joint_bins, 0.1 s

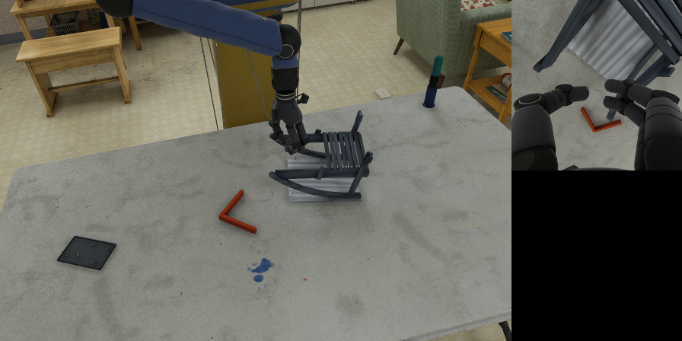R joints 87 22 -111 104 -69 -8 148, 675 -27 159, 0 1 -100, 93 38 0, 22, tips 0 -23 158, 15 21 160, -15 22 160. Torso joints 873. Base. Camera 1745 -294 1038, -74 11 -66, 21 98 -7

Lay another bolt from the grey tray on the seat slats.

129 136 128 130 128 128 122 37 128 128 128 128 128 128 128 128 128 126 128 128 128
